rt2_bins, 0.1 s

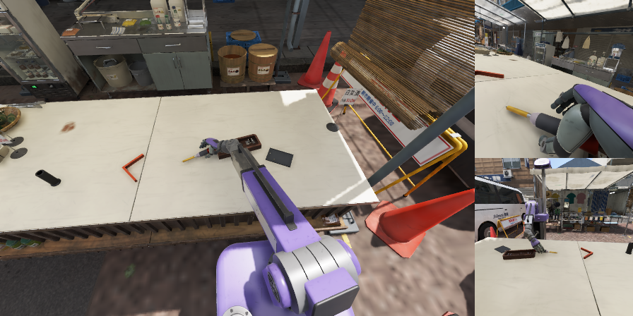R 704 298 808, -1 56 -83, 87 41 27, 54, tips 15 13 122, 21 82 123, 4 82 123, -12 83 120, -28 84 106. Base. Head -5 54. Camera 29 165 1653, 58 -5 -81, -9 -100 0

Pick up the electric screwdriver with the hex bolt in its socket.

0 129 128 124 128 128 128 107 128 128 128 128 128 128 128 128 128 128 128 128 128 128 128 128 128 128 128 128
